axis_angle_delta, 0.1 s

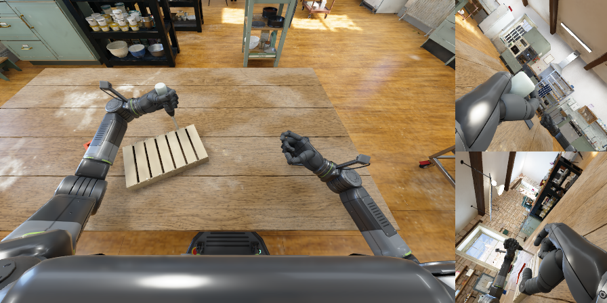R 373 -171 925, -6 97 21, 100 6 0, 30, tips 16 16 107, 16 78 107, 6 44 74, -10 40 66, -21 39 59. L 513 170 987, -50 -86 10, -86 48 -14, 0, tips 35 -63 103, 20 -37 69, 5 -35 69, -9 -31 64, -21 -30 62. Base. Head 0 53. Camera 102 0 1325, 53 0 -85, 0 -100 0

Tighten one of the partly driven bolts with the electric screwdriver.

right rotation: 0.97 -0.20 -0.10 0.1; gripper: 2.9; thumb: -0.1 0.0 0.0; index: 0.0 0.0 0.0; middle: 0.0 0.0 0.0; ring: 0.0 0.0 0.0; little: 0.1 0.0 0.0
left position: 0.0 0.0 -0.5; rotation: 0.97 0.25 -0.02 0.2; thumb: -0.1 -0.2 -0.1; index: 0.1 -0.9 -1.3; middle: -0.1 -1.1 -0.9; ring: -0.1 -1.2 -1.1; little: -0.1 -1.1 -1.4
base: 0.0 0.0 0.0
